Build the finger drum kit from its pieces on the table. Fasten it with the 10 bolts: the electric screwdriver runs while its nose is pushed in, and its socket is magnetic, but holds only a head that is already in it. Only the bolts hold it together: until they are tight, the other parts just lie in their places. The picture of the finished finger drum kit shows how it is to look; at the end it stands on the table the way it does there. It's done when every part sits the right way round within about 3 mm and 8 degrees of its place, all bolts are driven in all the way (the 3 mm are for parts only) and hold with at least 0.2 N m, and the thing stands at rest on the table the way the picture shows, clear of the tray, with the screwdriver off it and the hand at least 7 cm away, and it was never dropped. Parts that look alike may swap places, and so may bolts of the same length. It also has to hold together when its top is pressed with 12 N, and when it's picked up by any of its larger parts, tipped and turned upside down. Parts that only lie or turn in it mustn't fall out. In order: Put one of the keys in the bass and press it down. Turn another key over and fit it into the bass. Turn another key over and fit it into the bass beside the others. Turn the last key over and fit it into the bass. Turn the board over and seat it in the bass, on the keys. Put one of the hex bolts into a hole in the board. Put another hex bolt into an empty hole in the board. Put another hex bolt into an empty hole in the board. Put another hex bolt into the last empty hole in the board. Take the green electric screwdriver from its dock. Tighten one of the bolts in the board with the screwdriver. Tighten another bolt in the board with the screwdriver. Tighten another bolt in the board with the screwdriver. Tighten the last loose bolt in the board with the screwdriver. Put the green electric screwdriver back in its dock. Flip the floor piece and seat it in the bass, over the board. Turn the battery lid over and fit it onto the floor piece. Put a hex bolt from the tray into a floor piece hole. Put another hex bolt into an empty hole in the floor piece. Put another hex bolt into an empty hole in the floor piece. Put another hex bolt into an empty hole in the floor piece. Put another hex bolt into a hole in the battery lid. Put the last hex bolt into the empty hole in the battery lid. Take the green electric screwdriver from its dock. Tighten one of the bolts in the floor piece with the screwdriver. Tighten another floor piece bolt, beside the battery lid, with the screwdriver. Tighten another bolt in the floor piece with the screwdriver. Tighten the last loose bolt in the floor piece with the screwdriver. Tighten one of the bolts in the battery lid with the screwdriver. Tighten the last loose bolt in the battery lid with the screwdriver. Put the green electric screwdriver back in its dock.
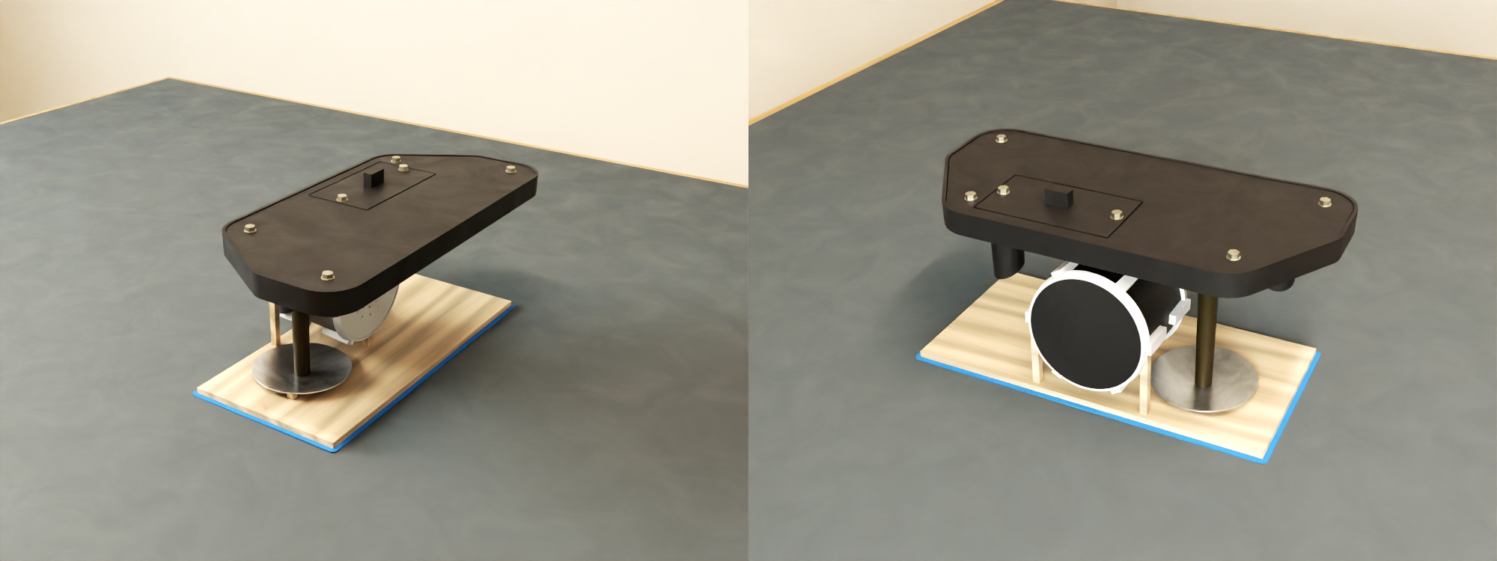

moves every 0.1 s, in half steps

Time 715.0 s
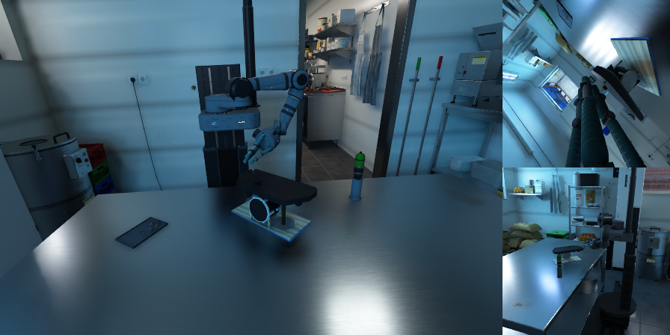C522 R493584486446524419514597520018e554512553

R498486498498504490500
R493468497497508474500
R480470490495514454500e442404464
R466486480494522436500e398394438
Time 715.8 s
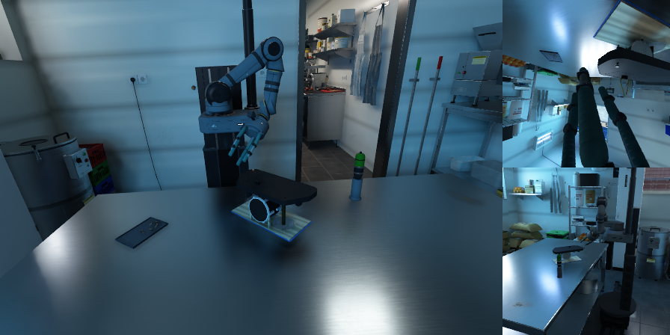C522 R482580480455559433580560499056e518478530

R466510480500548435500
R466514480502552436500
R466516482504558438500e366458440
R466514484507562442500e355468455
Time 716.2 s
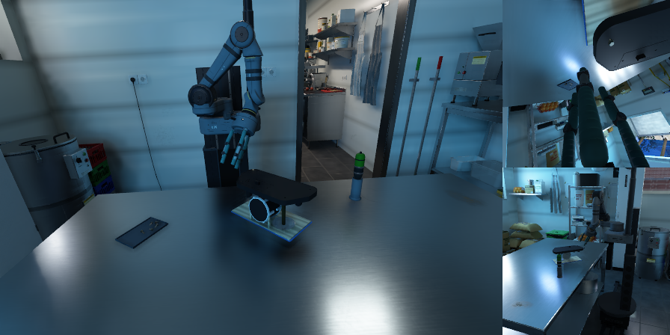C522 R475583476465580450591517463056e489466514

R464512485509564443500
R464514483512566447500
R465514478515570452500
R465514478518572458500
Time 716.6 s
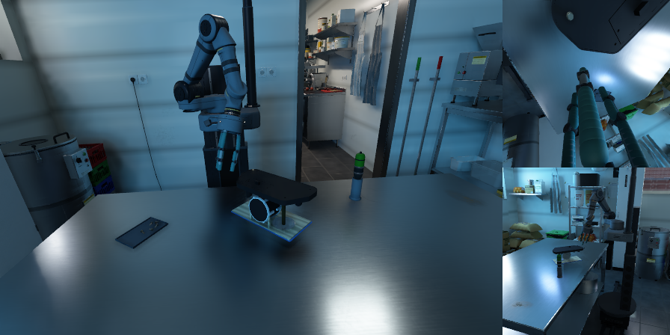C522 R467586472480594472563490423056e465462505

R464514481519568464500
R468512484519556472500e454494440
R473510485517546480500e463498444
R470510481515544483500e465502446
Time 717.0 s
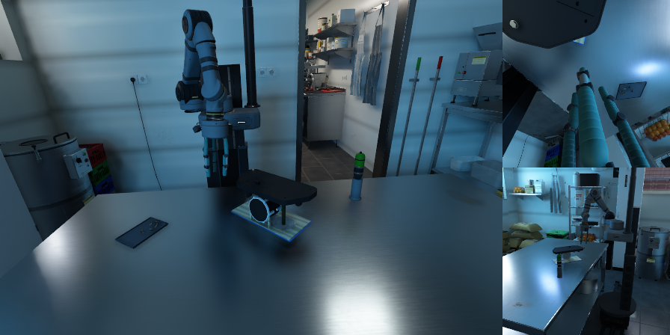C522 R460589468494599492520493402056e454460492

R452516471514536487500e451516448
R434524462511524492500
R419526452505514495500
R413528452
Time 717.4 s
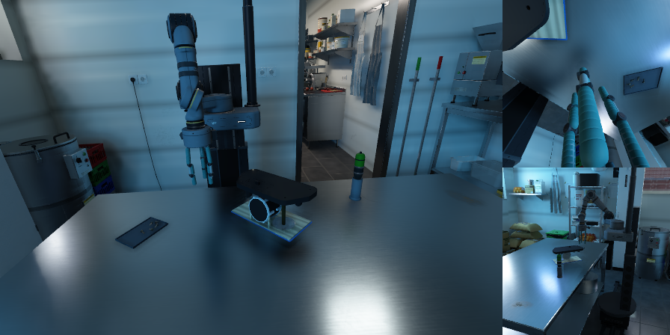C522 R446594460501600501499501400056e441465482

R415528449
R417528449
R415528449
R415528449
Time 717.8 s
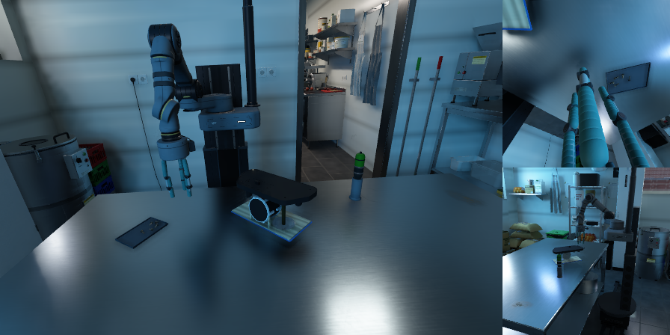C522 R428600449501600501499501400056e428474475

R415530449
R417530449
R417532449
R421532452
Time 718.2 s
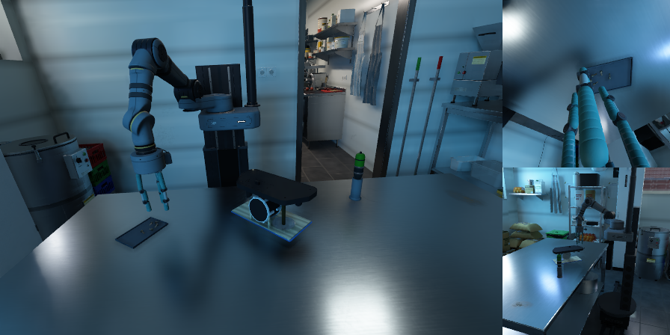C522 R409607438501600501499501400056e416484469

R431532458
R444530466
R465530476
R481528487
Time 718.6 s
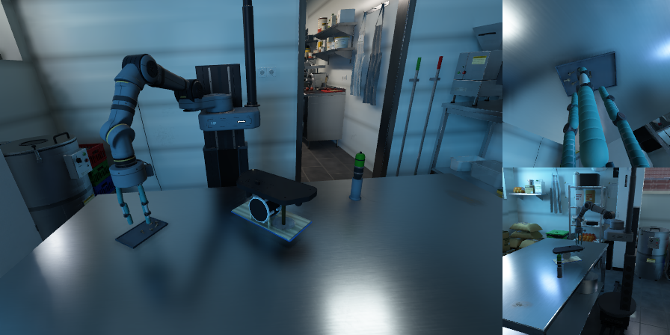C522 R397614430501600501499501400056e408495466

R493516493
hold
R502500500
hold
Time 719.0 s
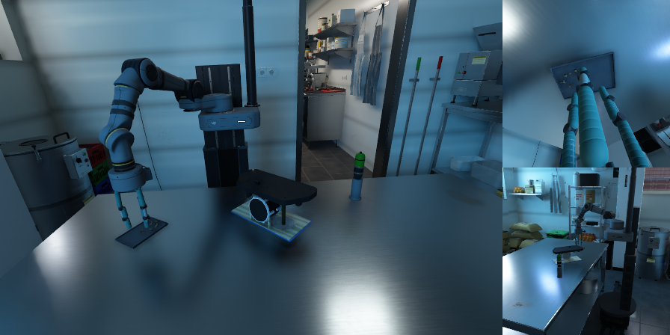C522 R396616430501600500499500400056e408497466

hold
hold
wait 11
R500498500500498500500
R500490500498486502500
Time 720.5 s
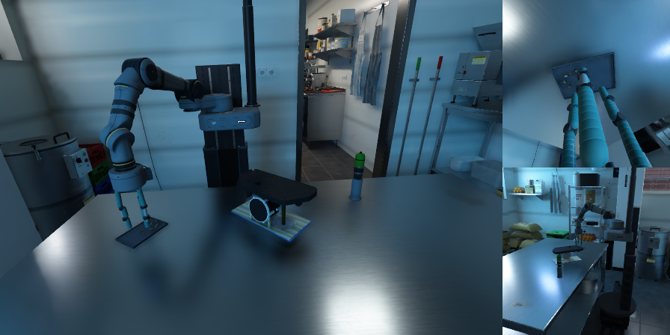C522 R396615430500600500501500400056e408497466

R500480498496470503500
R498478498495446507500
R498482498494424509500
R498492500492414512500
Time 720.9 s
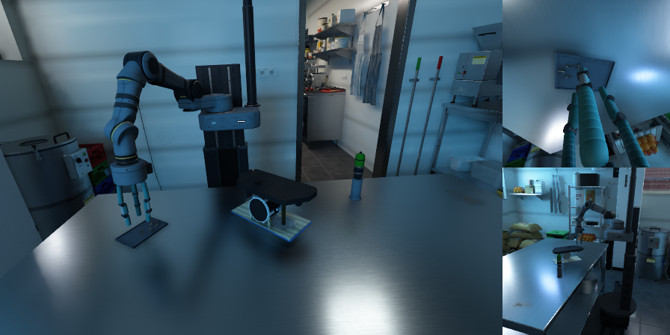C522 R396611429496600495546497411056e409492468

R496498501494414513500
R498510500496434513500
R500522498497462507500
R500520500500484502500
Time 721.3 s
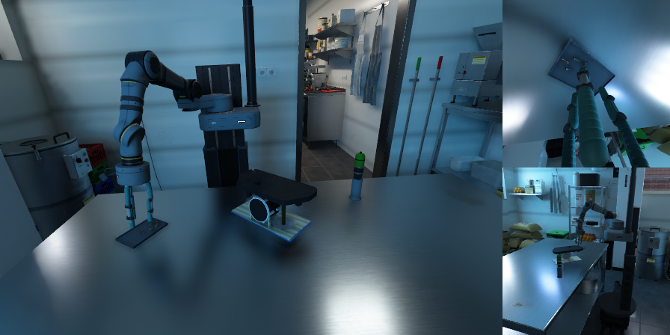C522 R395614429492599489579500438056e410492469

R498508498500496502500
R500502500
hold
hold
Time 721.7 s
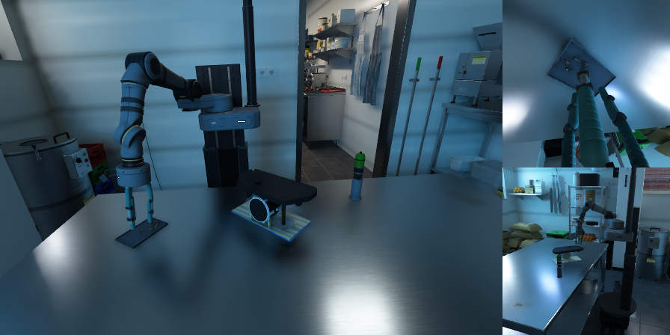C522 R395615429491599489579500439056e410492469

hold
hold
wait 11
R500500500500500498461
R498504500502498498500
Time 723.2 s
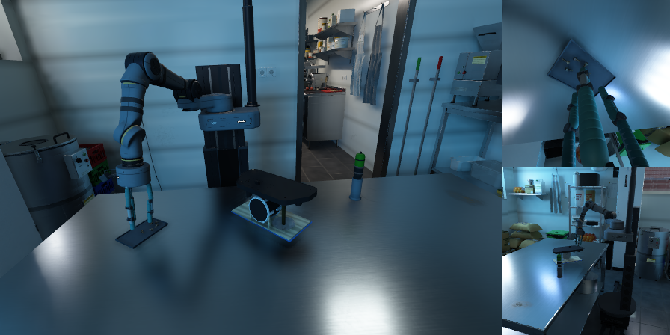C522 R395615429492599489579500439052e410492469

R498508500506498497500
R500510498507498495500
R500510498505498495500
R500512500506498497500
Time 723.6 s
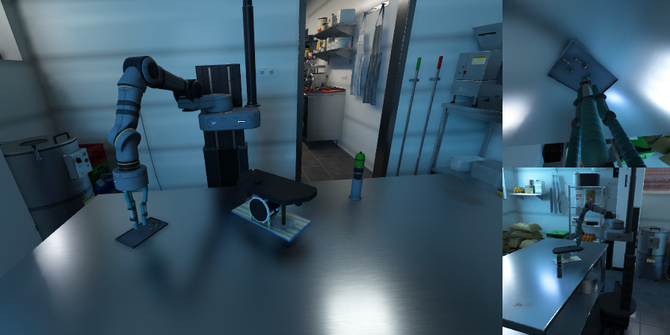C522 R395617429495600494580500440017e409495467

R500510500506500497500
R500510498505498495500
R500510498505498495500
R500512500505498495500
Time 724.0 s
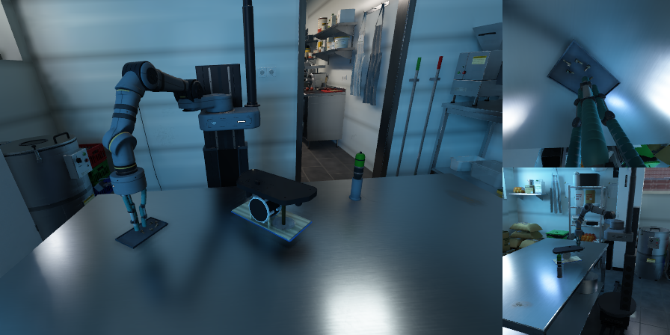C522 R395619429499600498581500441017e408499466

R500510500506498497500
R500510498
R500508498
R500508500
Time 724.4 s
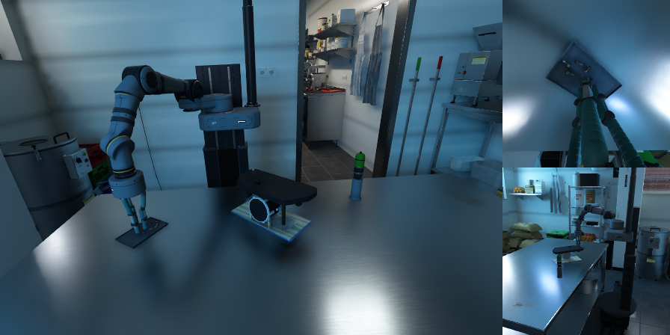C522 R395621429500600500581500441017e407502465

R500508502
R500510500
R500510500
R500508498
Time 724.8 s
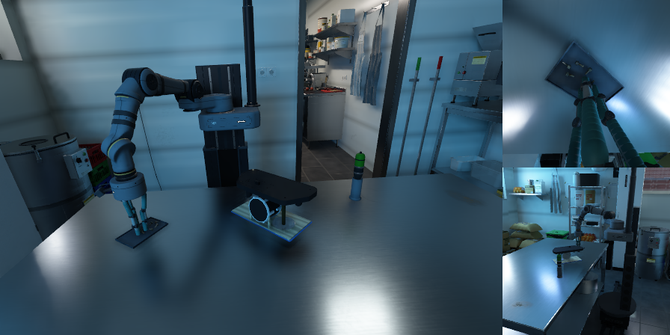C522 R395624429500600500581500441017e407504464

R500506498
R500500500
hold
hold
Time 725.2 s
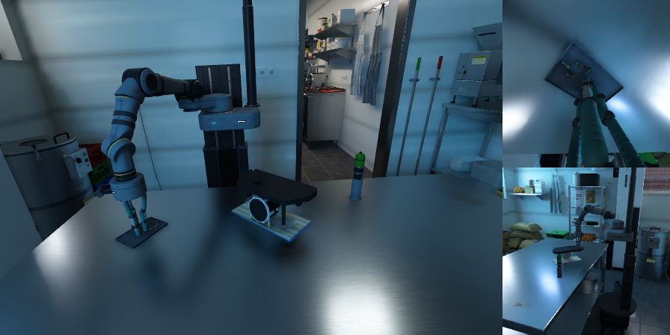C522 R395624429500600500581500441017e407504464

hold
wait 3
R500500500500500500490
R500502500
R498502500
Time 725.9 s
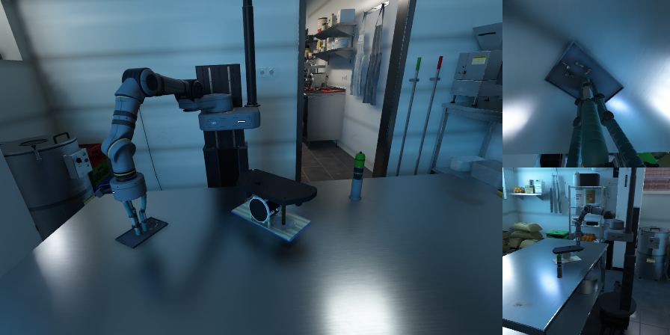C522 R395624429500600500581500441013e407504464

hold
hold
R500502500
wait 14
R506490501502498500500
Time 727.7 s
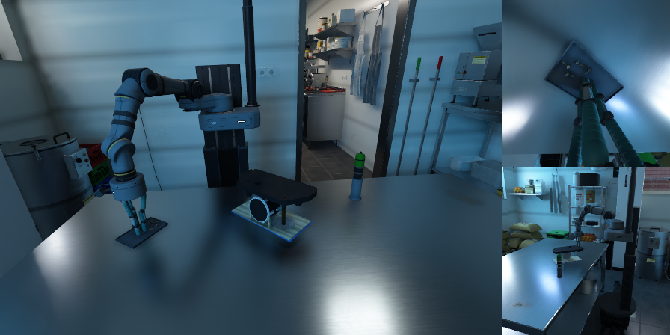C522 R395624429500600500581500441012e407504464

R516474501502496500500
R539462501505488503500
R562462506510478508500
R581464509512468512500
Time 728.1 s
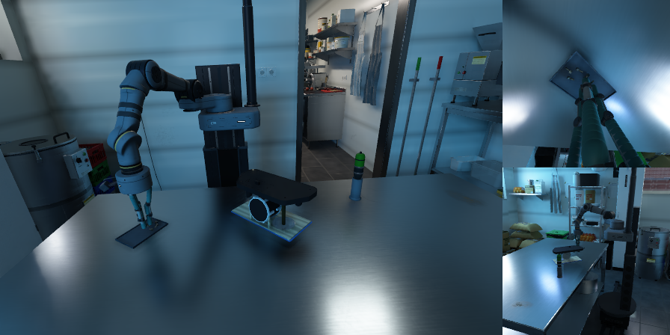C522 R403617429497600503586504449012e414497463

R587466510515462513500
R590466511516460517500
R592466511514458520500
R593468508511454524500
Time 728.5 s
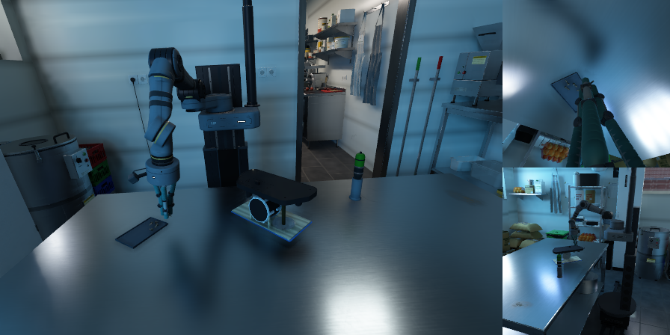C522 R422609432483598510596519479012e435490461

R591468509507452527500
R591468509506450529500
R589470507504450532500
R590470503498448533500e618498532
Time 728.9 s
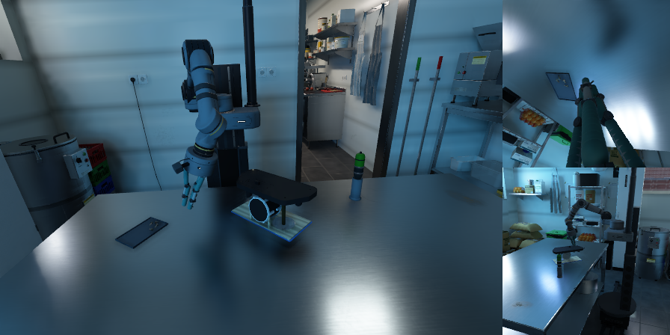C522 R442602433459591503590540515012e461486463

R592468502494446534500
R593466504492446532500
R594466500488446533500
R594468500484446532500
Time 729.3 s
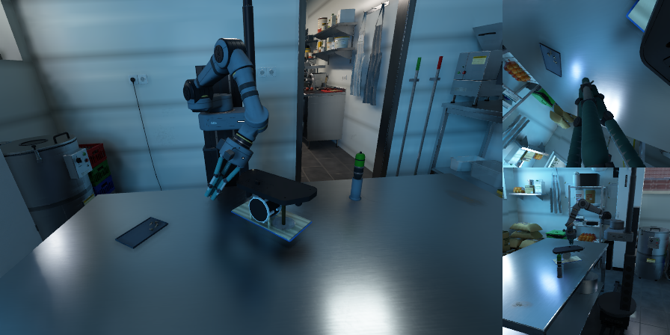C522 R463594434442578476565562545012e486486474

R594468500481446530500
R596466502479446527500
R598466501476448523500e567520575
R598466503475450519500
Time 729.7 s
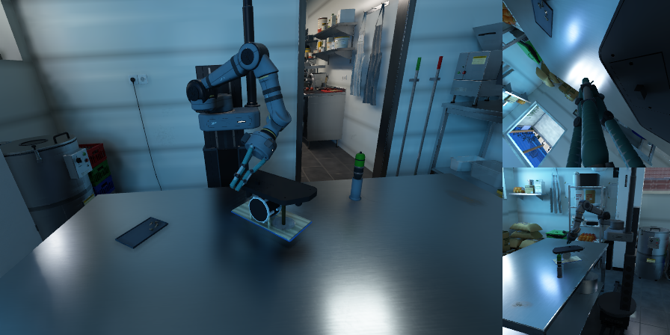C522 R484587434445560441530579553012e504489489

R594466502474452515500
R598466503474454511500
R599470505474458505500
R601472505478460500500
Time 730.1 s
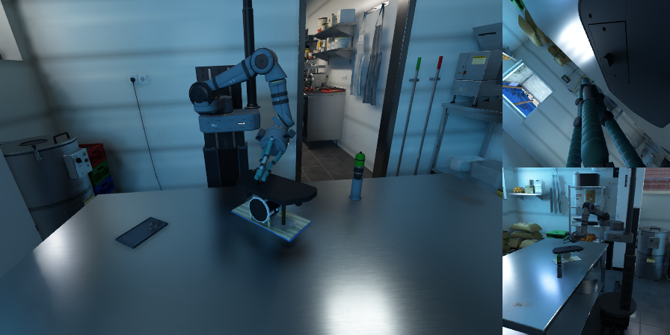C522 R506580435466542416506590543012e513492502

R599476505479464496500e516520540
R599482505480468492500
R599488505482470489500
R582506504486474491500
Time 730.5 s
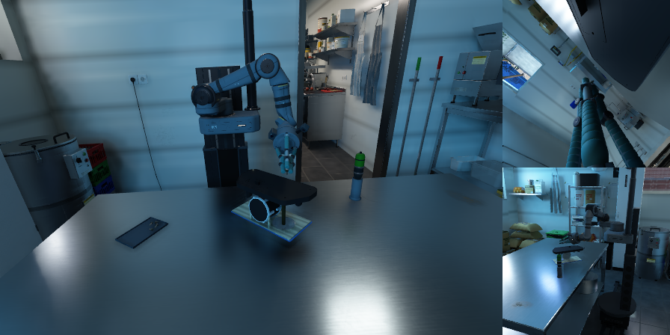C522 R528575436491530405502595530012e518497509

R556530503489482496500
R531542502494488501500e513556504
R510542500496492503500
R500526498498494500500
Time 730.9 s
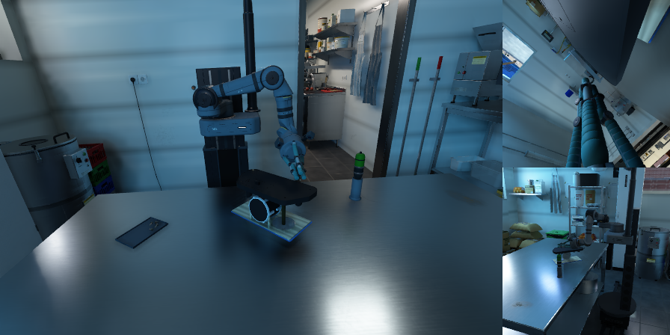C522 R536583436501524403500597524012e521508510

hold
R498504500
hold
hold
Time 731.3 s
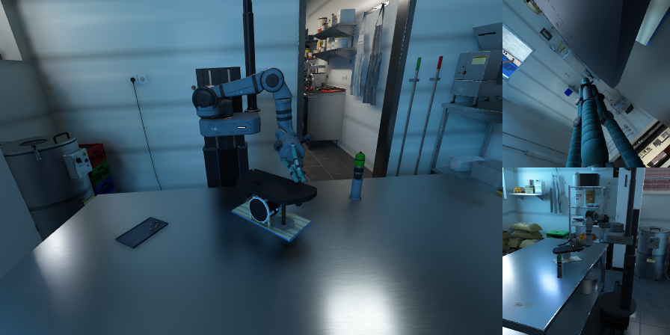C522 R536584436502524403500597524012e521509510

hold
hold
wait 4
R504500497
R515502495
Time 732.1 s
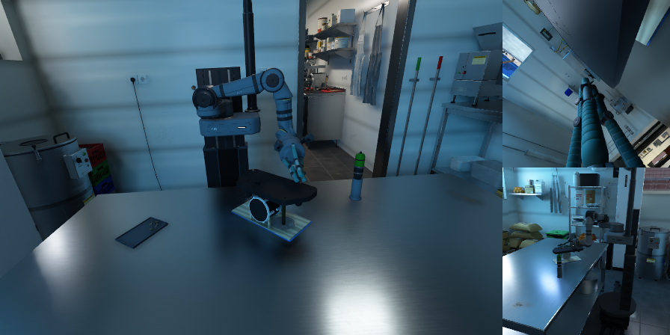C522 R536584436502524403500597524012e521509510

R529506490
R535510489
R531512490
R521512492
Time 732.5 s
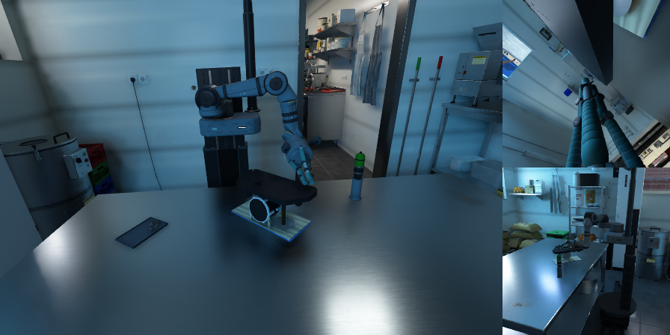C522 R543587434501524403500597524012e525512508

R511512496
R506508499
hold
hold
hold
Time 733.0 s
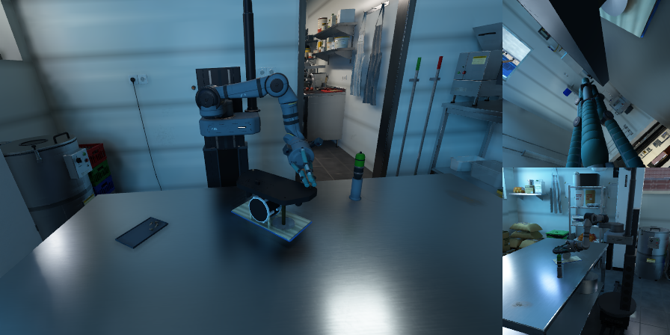C522 R544588433502524403500597524012e525514508

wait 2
R500502500
R500506500
R500506500
R500506500
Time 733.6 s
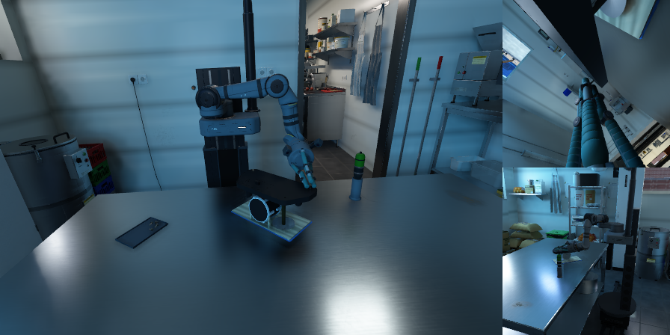C522 R544589433502524403500597524012e526515508

R500506500
R500506500
R500506500
R500506500
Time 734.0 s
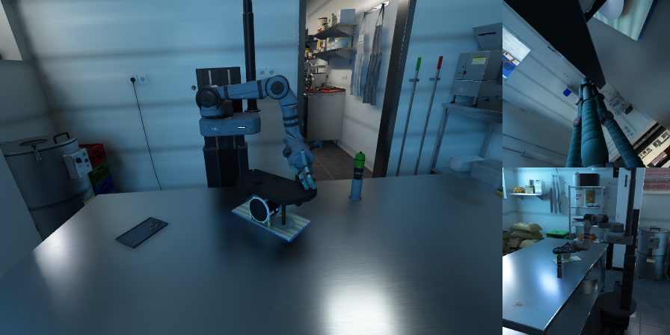C522 R544590433502524403500597524012e526516508

R500506500
R500500500
hold
hold
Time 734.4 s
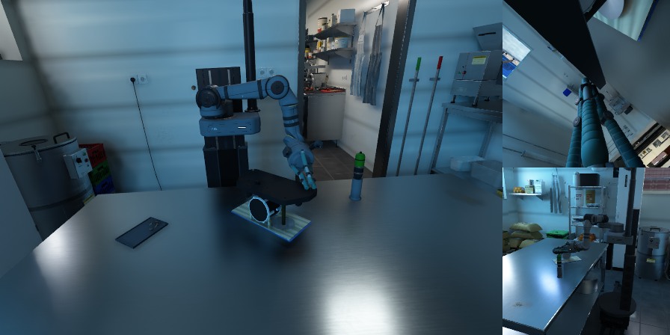C522 R544590433502524403500597524012e526516508

hold
hold
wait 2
R500500500500500500514
R500500500500500500506
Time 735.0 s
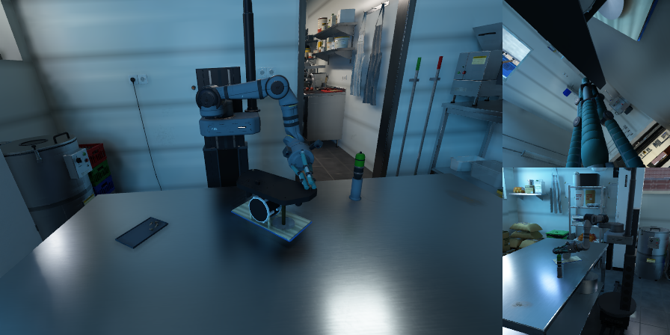C522 R544590433502524403500597524013e526516508

hold
hold
R500500498
hold
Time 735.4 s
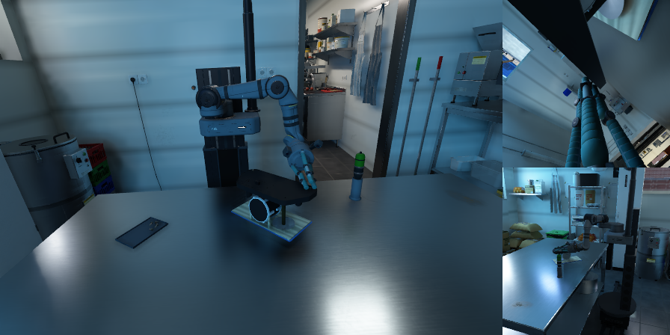C522 R544590433502524403500597524018e526516508

R500498498
R498488500
R492478502
R481476508
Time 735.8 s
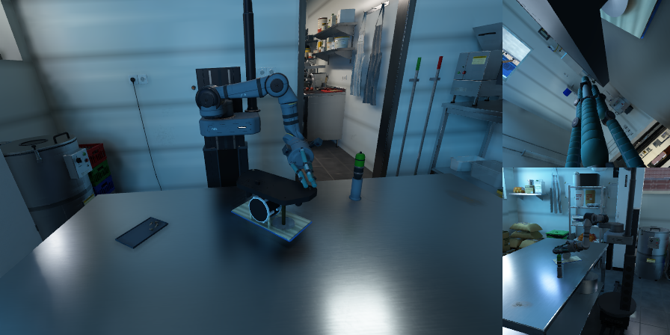C522 R543587433502524403500597524018e525513508

R468482512
R465488511500502500500
R471492510
R483496505
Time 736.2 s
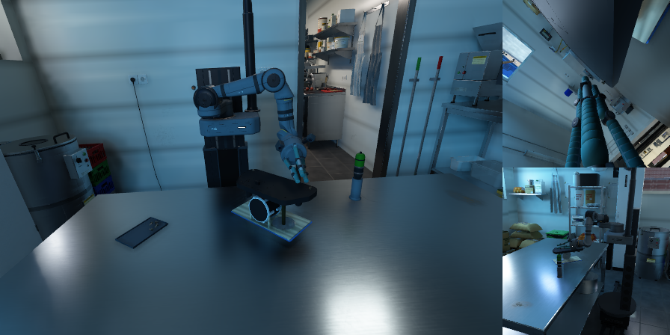C522 R537584436502524403500597524018e522509510

hold
R498500500
hold
hold
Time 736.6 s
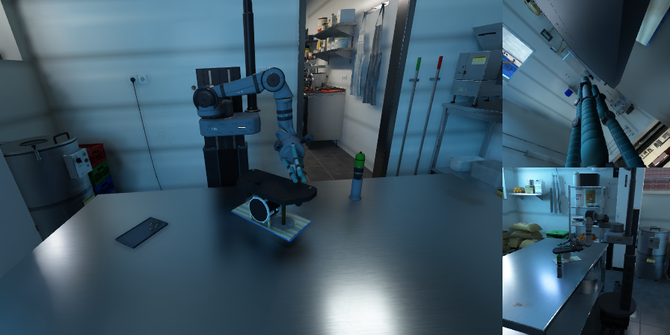C522 R536584436502524403500597524018e522509510

hold
hold
hold
hold
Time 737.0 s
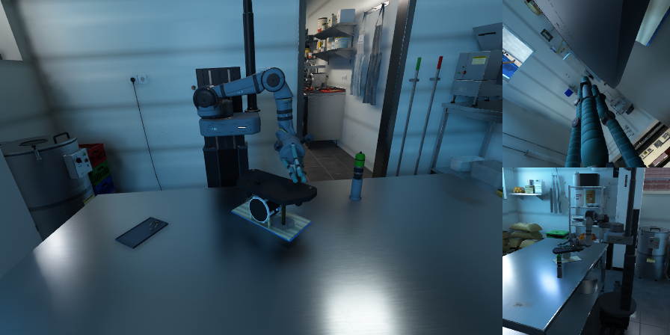C522 R536584436501524403500597524018e522509510

hold
hold
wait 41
R500496500
R498480500502502500500
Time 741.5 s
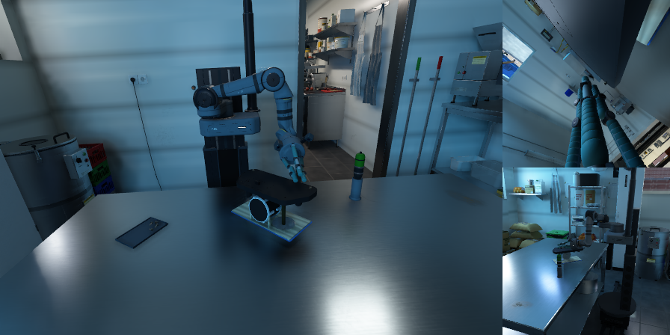C522 R536583436501524403500597524018e522509510

R486466501502506500500
R457468500504514501500
R429480500509522502500
R410494497511528502500
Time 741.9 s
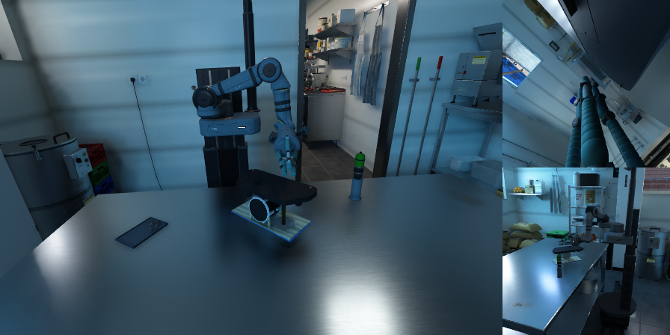C522 R524578436489529405502596529018e519500509

R400504497511534502500e476480482
R396510500513540502500
R396512500514544497500
R396516500513550491500
